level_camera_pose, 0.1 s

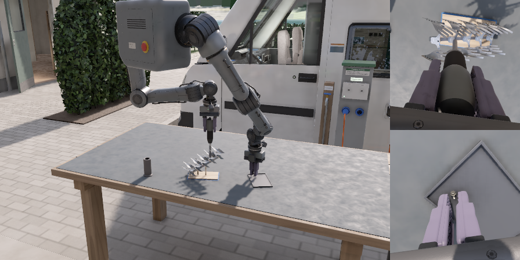R 293 795 1709, 0 100 0, 86 0 -51, 11. L 68 563 1729, 1 100 0, -99 1 15, 37. Base. Camera 820, 0 31 95, 100 1 0
R573699677500600500586500449011 L517641682501600500401501515037 B500500500

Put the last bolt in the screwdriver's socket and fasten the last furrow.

L517640682501600500401501515000
